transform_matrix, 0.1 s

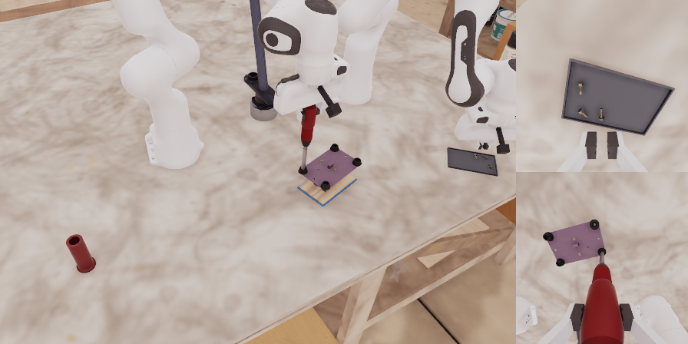R 385 -86 1042, 0 -1 -100, 0 -100 1, 37. L 554 480 821, 0 0 -100, -49 -87 0, 11. Camera 1107 -635 1705, -63 34 -70, 48 88 0
right matrix: 1.000 0.000 0.001 0.385 0.000 -1.000 -0.005 -0.086 0.001 0.005 -1.000 1.042; gripper: 0.037
left matrix: 0.874 -0.487 -0.002 0.554 -0.487 -0.874 -0.004 0.480 0.000 0.004 -1.000 0.821; gripper: 0.011

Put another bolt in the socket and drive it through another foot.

right matrix: 1.000 0.000 0.001 0.385 0.000 -1.000 -0.004 -0.086 0.001 0.004 -1.000 1.060; gripper: 0.027
left matrix: 0.874 -0.487 -0.001 0.554 -0.487 -0.873 -0.004 0.480 0.000 0.004 -1.000 0.821
